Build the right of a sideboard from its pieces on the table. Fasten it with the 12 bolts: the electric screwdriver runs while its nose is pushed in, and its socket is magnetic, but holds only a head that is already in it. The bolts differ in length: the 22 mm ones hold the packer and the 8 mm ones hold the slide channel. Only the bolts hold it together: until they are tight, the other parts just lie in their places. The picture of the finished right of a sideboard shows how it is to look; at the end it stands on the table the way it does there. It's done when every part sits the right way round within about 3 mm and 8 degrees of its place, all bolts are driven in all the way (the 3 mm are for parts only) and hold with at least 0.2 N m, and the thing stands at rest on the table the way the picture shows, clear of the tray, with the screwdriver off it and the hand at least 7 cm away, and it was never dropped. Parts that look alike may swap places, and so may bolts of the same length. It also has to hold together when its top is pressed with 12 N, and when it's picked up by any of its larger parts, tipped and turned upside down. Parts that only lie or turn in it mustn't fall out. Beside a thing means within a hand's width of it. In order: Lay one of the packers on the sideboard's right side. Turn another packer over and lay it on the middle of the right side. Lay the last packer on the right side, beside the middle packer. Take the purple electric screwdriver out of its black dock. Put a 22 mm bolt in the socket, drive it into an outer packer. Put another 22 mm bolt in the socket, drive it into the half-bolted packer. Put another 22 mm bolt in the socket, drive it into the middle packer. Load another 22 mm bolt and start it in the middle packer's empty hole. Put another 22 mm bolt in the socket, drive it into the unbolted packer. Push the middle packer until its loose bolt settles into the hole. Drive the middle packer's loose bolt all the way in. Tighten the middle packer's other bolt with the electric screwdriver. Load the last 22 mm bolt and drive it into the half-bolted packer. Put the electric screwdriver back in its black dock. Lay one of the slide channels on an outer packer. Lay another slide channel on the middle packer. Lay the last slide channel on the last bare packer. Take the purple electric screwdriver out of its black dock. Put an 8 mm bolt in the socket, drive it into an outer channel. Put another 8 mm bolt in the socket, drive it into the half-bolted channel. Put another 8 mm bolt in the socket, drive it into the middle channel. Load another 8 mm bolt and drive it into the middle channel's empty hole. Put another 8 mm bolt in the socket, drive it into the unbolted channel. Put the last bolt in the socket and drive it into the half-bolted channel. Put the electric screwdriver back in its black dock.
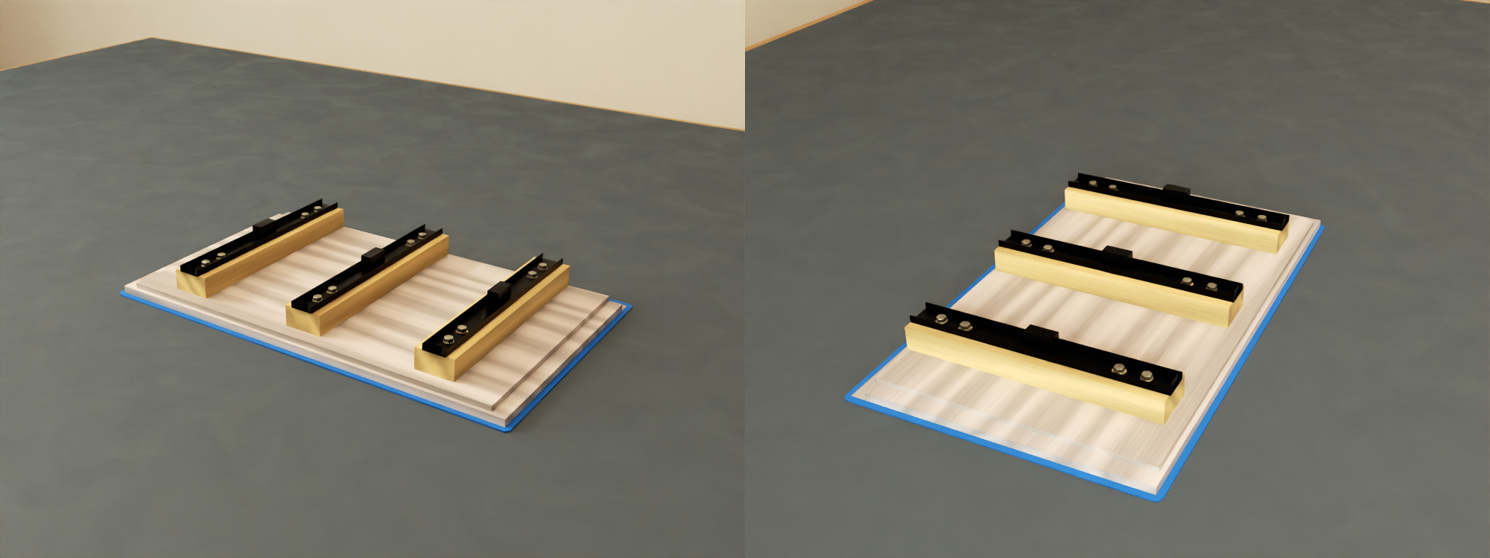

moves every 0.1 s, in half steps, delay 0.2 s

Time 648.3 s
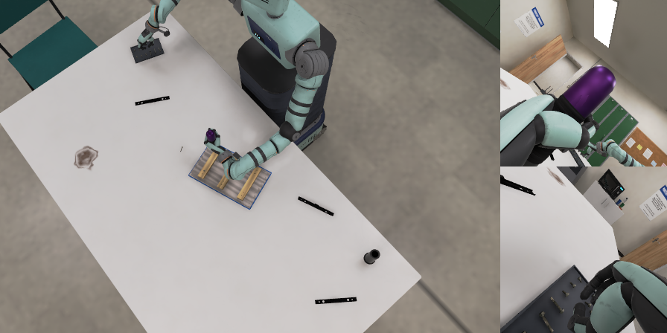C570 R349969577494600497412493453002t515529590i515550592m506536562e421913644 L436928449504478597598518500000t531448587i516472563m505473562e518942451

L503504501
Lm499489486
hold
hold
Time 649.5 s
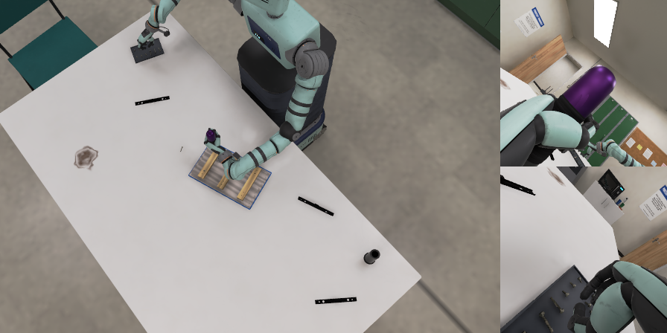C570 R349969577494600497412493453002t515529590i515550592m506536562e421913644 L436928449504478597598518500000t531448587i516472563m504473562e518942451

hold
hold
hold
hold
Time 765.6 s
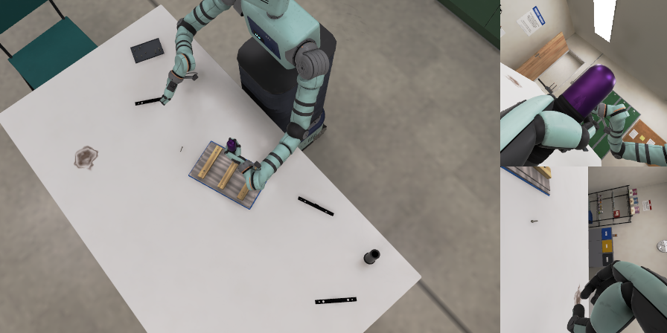C570 R381939490442581505477489403004t515528591i515551592m505537562e404933578 L457930439504484599599516498000t531448587i516472563m505473561e526946454

hold
hold
hold
Li501490479
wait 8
L499504503
hold
hold
L501504502i502490479
hold
hold
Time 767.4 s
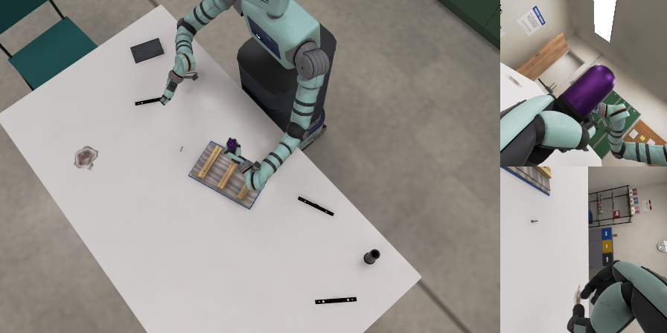C570 R381939490442581505477489403004t515528591i515551592m505537562e404933578 L457931439504484599599516498000t531448587i516472563m505473561e526946454

Lm500489486
L501504502
hold
Li501490479
hold
L500506500
hold
L501504502
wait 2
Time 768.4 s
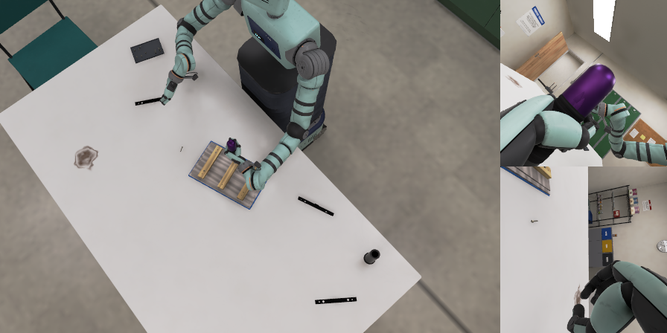C570 R381939491442581505477489403004t515528591i515551592m505537562e404933578 L457931439504485599599516498000t531448587i516472563m505473562e526946454

Li500490479
hold
hold
hold
L500506500
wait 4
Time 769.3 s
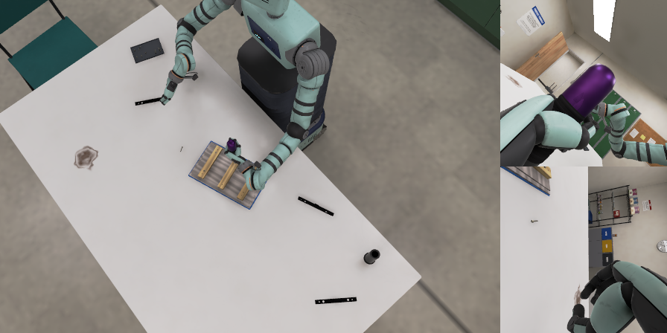C570 R381939491442581505477489403004t515528591i515551592m505537562e404933578 L457931439504485599599516498000t531448587i516472563m505473562e526946454

hold
hold
Li501490479
hold
hold
hold
hold
Lm499490485
hold
hold
hold
hold
hold
Lm500490485
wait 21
Li502490479
hold
hold
hold
hold
Li501490479
hold
hold
Lm500490485
hold
L501504502
L501500502
L501496502i500490479
L501492502502500499500
L501492502
L501494502
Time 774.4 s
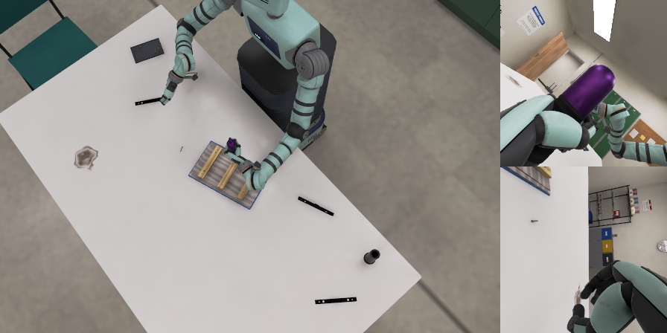C570 R381939490442581505477489403004t515528591i515551592m505537562e404933578 L457930439504485599599516498000t531448587i516472563m505473561e526946454

hold
hold
hold
hold
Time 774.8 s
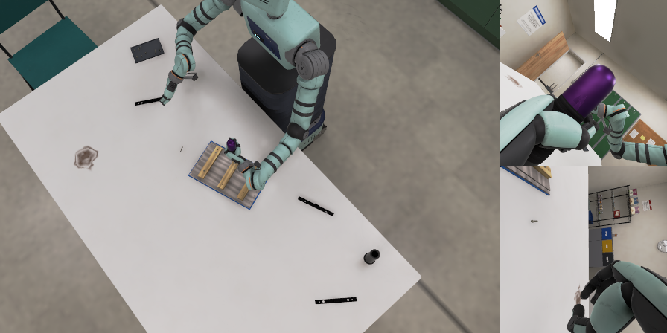C570 R381939490442581505477489403004t515528591i515551592m505537562e404933578 L457930439504484599599515498000t531448587i516472563m505473561e527946454

Li501490479
hold
hold
hold
hold
hold
Li502490479
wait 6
Lm501489486
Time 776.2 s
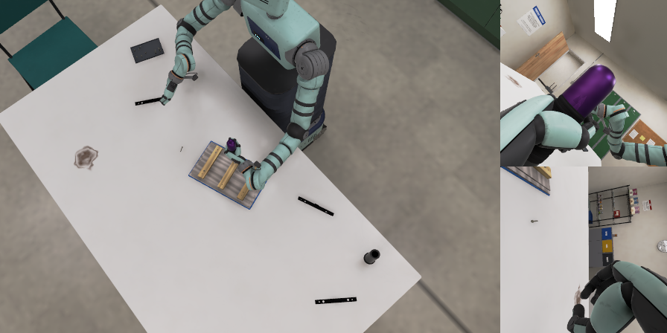C570 R381939490442581505477489403004t515528591i515551592m505537562e404933578 L457930439504484599599515498000t531448587i516472563m505473562e526946454

hold
hold
hold
hold
Li501490479m500489486
hold
hold
hold
hold
hold
Lm499490486
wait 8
Lm501490485
hold
hold
hold
hold
hold
hold
Li500490479
Lm500489486
hold
hold
hold
hold
Li501490479
hold
hold
hold
hold
Lm499490485
L501500502
L501502502i502490479
L502502503
L501502502503500501500
L501502502
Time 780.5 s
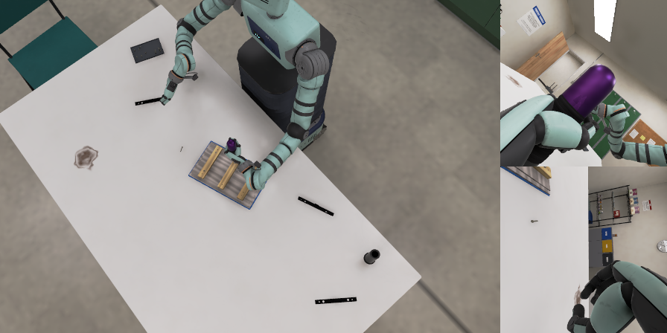C570 R381939490442581505477489403004t515528591i515551592m505537562e404933578 L457930439504485599599515498000t531448587i516472563m504473561e527946454

L501502502m500489486
hold
L501502502504502500500
L501504502
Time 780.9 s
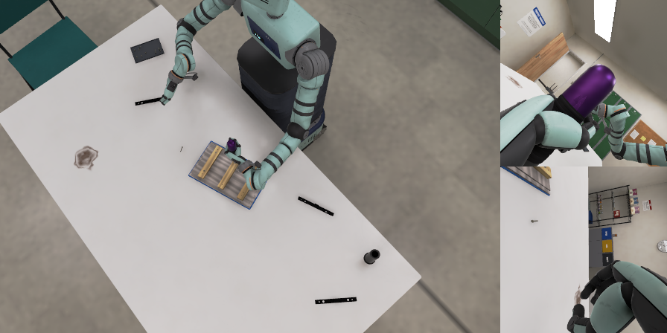C570 R381939490442581505477489403004t515528591i515551592m505537562e404933578 L457930439504484599599516499000t531448587i516472563m504473562e526946454

hold
Lm501490485
hold
Li501490479
L501504502
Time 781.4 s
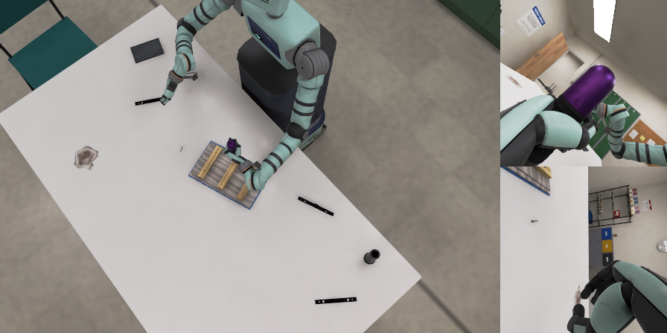C570 R381939490442581505477489403004t515528591i515551592m505537562e404933578 L457931439504484599599516498000t531448587i517472563m505473562e526946454

hold
hold
hold
Lm499489486
hold
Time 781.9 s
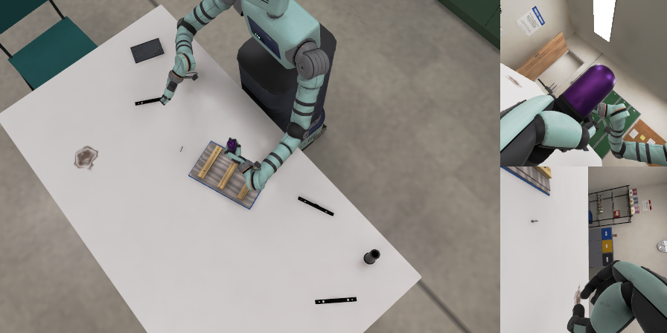C570 R381939491442581505477489403004t515528591i515551592m505537562e404933578 L457931439504485599599516498000t531448587i516472563m504473562e526946454

hold
hold
hold
Li500490479
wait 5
Lm500490485
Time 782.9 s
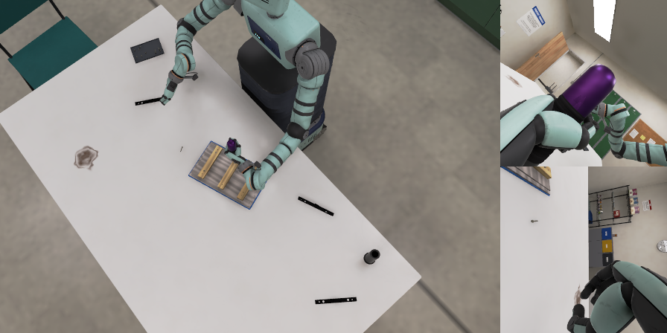C570 R381939491442581505477489403004t515528591i515551592m505537562e404933578 L457931439504485599599516498000t531448587i516472563m504473562e526946454

hold
hold
Li501490478
hold
hold
hold
hold
hold
hold
hold
Lm501489485
hold
hold
L501504502
hold
Lm500489485
hold
hold
Li502490479
Lm499489485
hold
hold
hold
hold
Li501490479
hold
hold
hold
hold
hold
hold
hold
Li500490479
Lm500489486
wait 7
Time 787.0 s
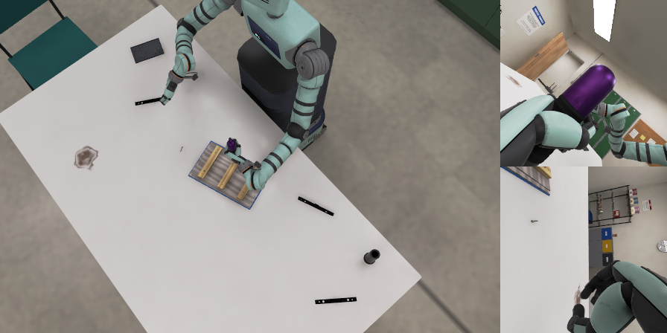C570 R381939491442581505477489403004t515528591i515551592m505537562e404933578 L457931439504485599599516498000t531448587i516472563m504473562e526946454

Li501490478
hold
hold
hold
hold
hold
hold
Lm501490485
hold
hold
hold
hold
hold
Lm500489485
hold
hold
Lm499489485
hold
Li502490479
hold
hold
hold
hold
hold
Li501490479
hold
hold
hold
hold
Lm500489486
hold
hold
hold
Li500490479
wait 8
Li501490478
hold
hold
hold
hold
hold
R496498509497494502500 Lm501490485
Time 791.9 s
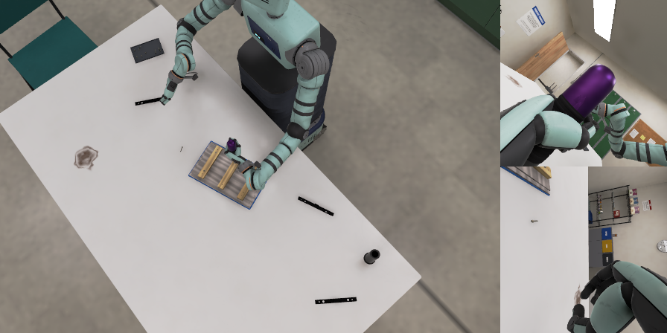C570 R381939491442581505477489403004t515528591i515551592m505537562e404933578 L457931439504485599599516498000t531448587i516472563m505473562e526946454

R486496524492484507500
R472496544485472513500i500499500
R461500561478460517500
R457500570474452519500t500501500
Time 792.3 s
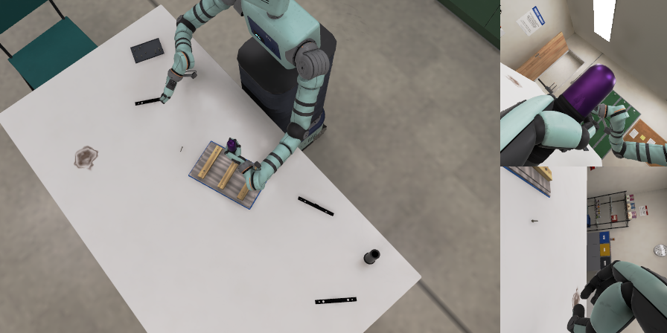C570 R379939494439579496486484402004t515528591i515551592m505537562e402930591 L457931439504485599599516498000t531448587i516472563m505473562e526946454

R456496573472450520500 Lm500490485
R455496571472450523500
R453498568472450523500
R452500566473450522500 Lm499489485
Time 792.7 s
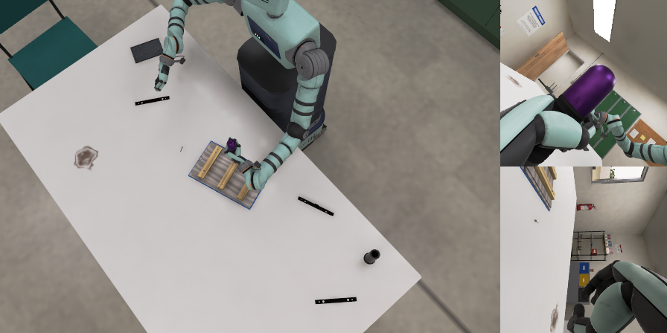C570 R369939508436565459524466409002t515528591i515550592m505537562e402914622 L457931439504485599599516498000t531448587i516472563m505473561e526946454

R452500569475452521500
R455502571480452518500
R462506570488452516500
R470512565501454513500t500501500i500499500
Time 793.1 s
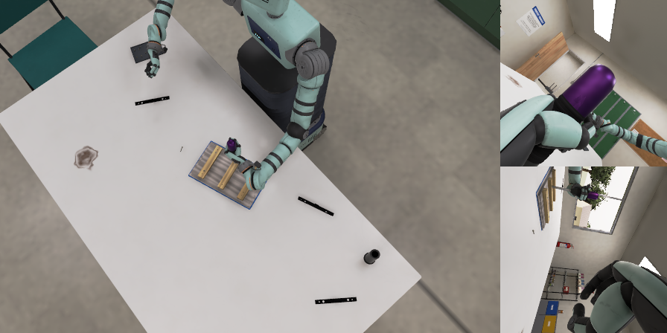C570 R361938520446546430556458429002t515529591i515550592m505537562e399898627 L457931439504485599599516498000t531448587i516472563m504473561e526946454

R477516561510456510500 Li502490479
R482520558519458510500
R487524554528460509500
R494526550534462508500
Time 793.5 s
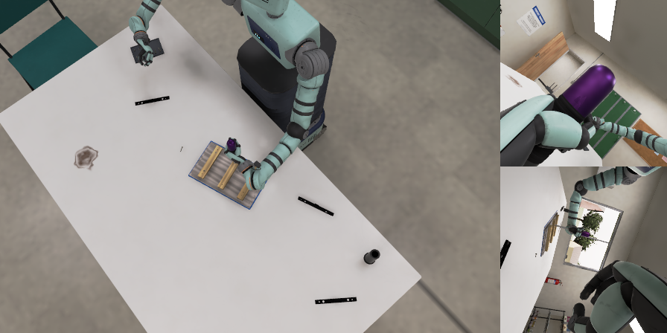C570 R354940535469540413581463455001t515529591i515550592m505537562e396895623 L457931439504485599599516498000t531448587i516472563m504473561e526946454

R500528548541464507500 Lm500489486
R503532546548464507500
R507536544551464508500 Li501490479
R507536544551464508500
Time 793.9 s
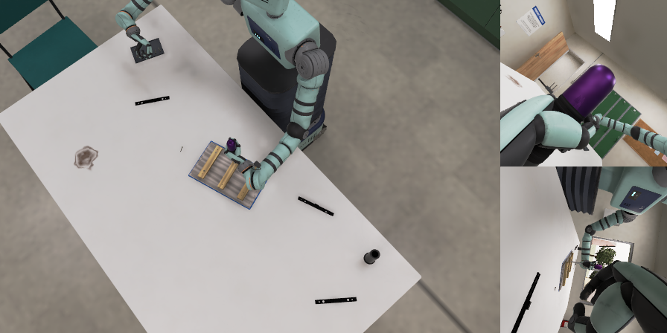C570 R353948548493562422595479476001t515530591i515550592m505537562e391893614 L457931439504485599599516498000t531448587i517472563m504473562e526946454

R508534546552466510500
R509534545552466510500
R511534544551464508500
R510536542552464510500
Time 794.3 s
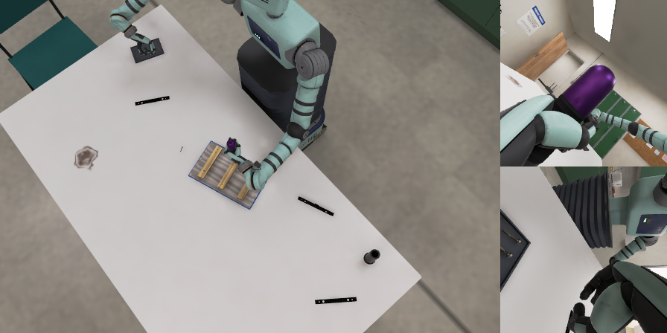C570 R355958560506586450600491496001t515530591i515550592m505537562e388890606 L457931439504485599599516498000t531448587i516472563m505473562e526946454

R509536545552464510500
R508530539546468508500
R507522528536476507500 Li500490479
R505514518524484505500
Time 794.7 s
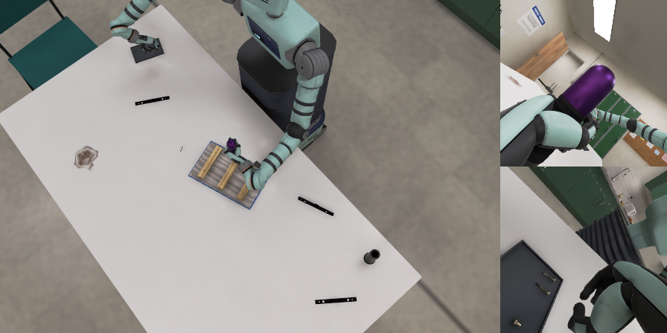C570 R357966571509599487598494520001t515530591i515550592m505537562e386890599 L457931439504485599599516498000t531448587i516472563m505473562e526946454

hold
hold
R502498499
hold
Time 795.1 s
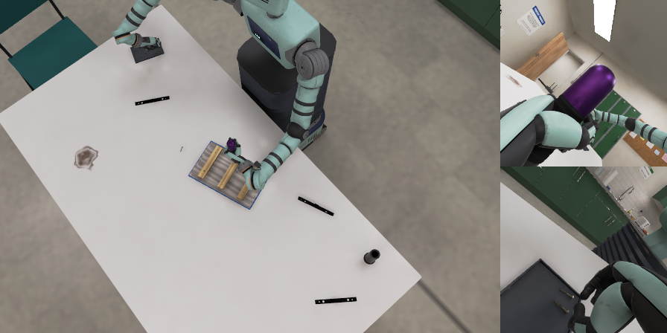C570 R357969575507600501596493528001t515530591i515550592m505537562e386890597 L457931439504485599599516498000t531448587i516472563m504473562e526946454

hold
Lm501490485
hold
Li501490478
hold
hold
Lm500489486
hold
hold
hold
hold
Lm499489485
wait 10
Li502490479m500489486
hold
hold
hold
hold
hold
Li501490479
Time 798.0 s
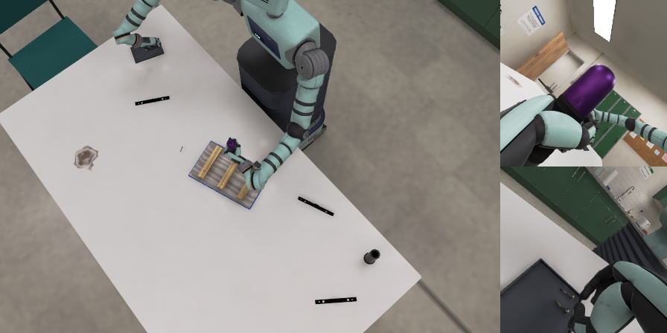C570 R357969575506600501596493528001t515530591i515550592m505537562e386890597 L457931439504485599599516498000t531448587i516472563m505473562e526946454

hold
hold
hold
hold
hold
hold
hold
Li500490479
Lm501490485
hold
hold
hold
hold
Lm500489485
hold
hold
hold
Li501490479m499489486
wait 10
Lm500490485
hold
hold
hold
hold
hold
hold
hold
Lm501489486
Li502490479
hold
hold
hold
hold
Lm499490485
Li501490479
hold
hold
hold
hold
hold
hold
Li500490479
hold
hold
hold
Lm500489486
hold
hold
hold
R503508501499498503500
R502524503499494507500
R502528503499492510500 Li501490478
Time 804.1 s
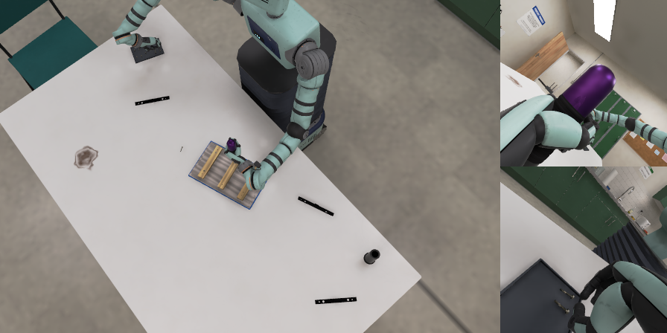C570 R357970575506600501596494529001t515530591i515550592m505537562e386891597 L457931439504485599599516498000t531448587i516472563m505473562e526946454

R501524502498494508500
R503518501498498505500
R503514501
R502508499
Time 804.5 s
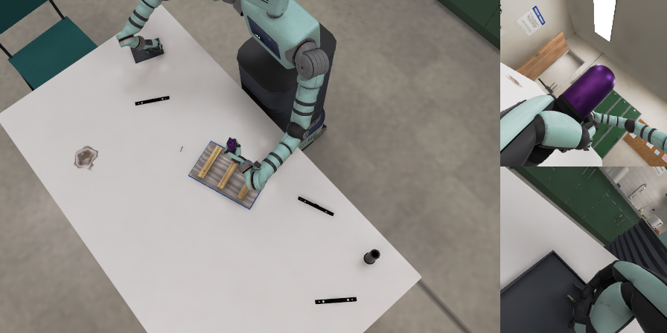C570 R357976576500600500595500533001t515530591i515550592m505537562e386893598 L457931439504485599599516498000t531448587i516472563m505473562e526946454

hold
Rt500505500i500496501
hold
hold
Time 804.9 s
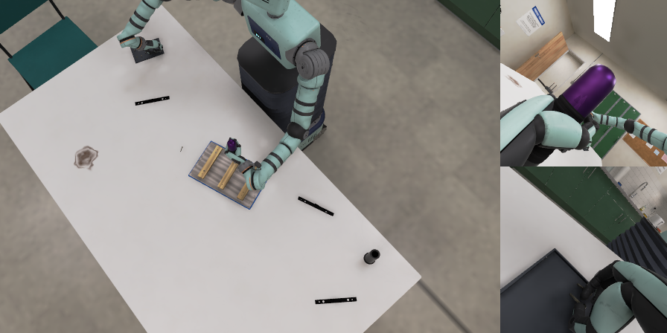C570 R357977576500600500595500532000t515530591i515549591m505537562e386894597 L457931439504485599599516498000t531448587i516472563m505473562e526946454

Rt500504500i501495500
R500506500t500501499i500498499
Rt500502497i500497498m500500498
Rm500500497
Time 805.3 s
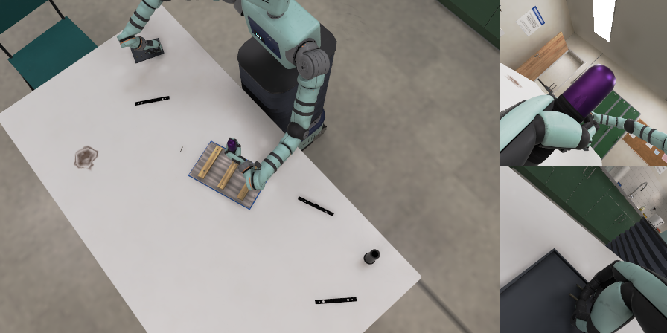C570 R357977576500600500595500532000t515534591i516545592m505537562e386894597 L458931439504485599599516498000t531448587i516472563m505473562e526946454

Rt501503498
Rm500500497
hold
Rm500500497 Li502490479
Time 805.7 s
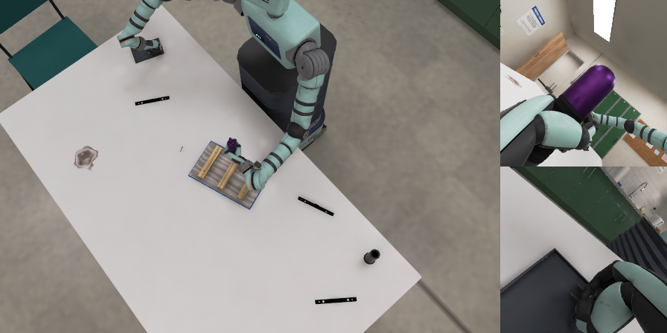C570 R357977576500600500595500532000t515534590i516545591m505537559e386894597 L457931439504485599599516498000t531448587i516472563m505473562e526946454

hold
hold
R500504500t500502500i500498500
R499502503498498501500 L500502500
R501494497493498499500m500500501 L500500500
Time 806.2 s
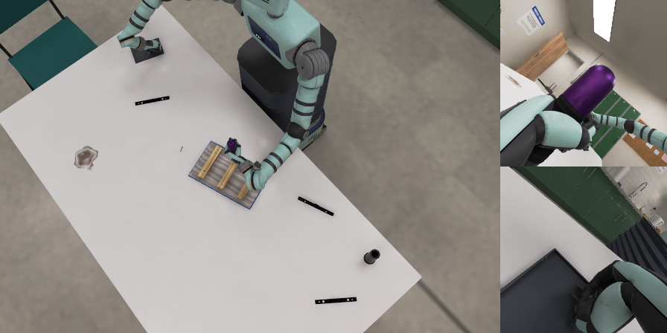C570 R357977576500600500595500533000t515534590i516545591m505537556e386894597 L457931439504485599599516498000t531448587i517472563m505473562e526946454

R511482478482500496500 L501498502503500498500i501490479
R521470456475502493500 L501496502502500499500
R532466434473502492500t500501499m500500501 L504494502
R539470418472502491500i500499499 L505492502
